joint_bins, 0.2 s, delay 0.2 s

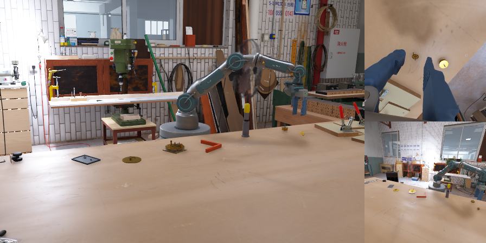R joints -50 43 61 2 77 -51, 459 529 142, -3 2 -100, -98 -18 2, 45. Torso joints 5. Base. Camera 2068 -943 534, -89 40 -22, 41 91 1

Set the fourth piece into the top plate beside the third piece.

127 139 123 130 122 116 111 128 128 128 128
